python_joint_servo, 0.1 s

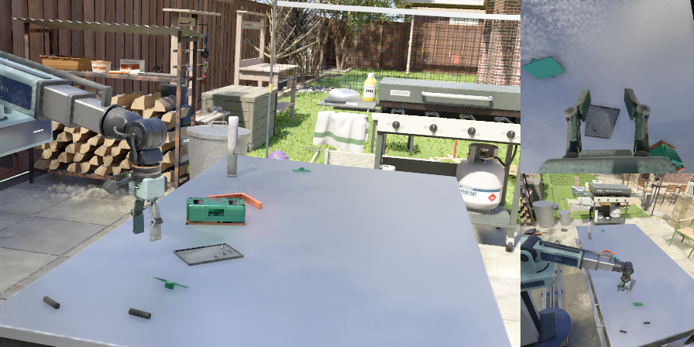R joints 19 81 79 79 0 -81 -76, 627 -200 85, 2 0 -100, -83 55 -1, 56. Torso joints 675. Base. Camera 1148 -1490 555, -19 95 -23, 98 21 5
arm.servo_j([0.336, 1.421, 0.079, 0.079, 0.002, -1.421, -1.320])
arm.gripper.move(0.056)
torso.move(0.675)
base.move(0.000, 0.000, 0.000)

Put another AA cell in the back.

arm.servo_j([0.439, 1.418, 0.090, 0.090, 0.004, -1.416, -1.538])
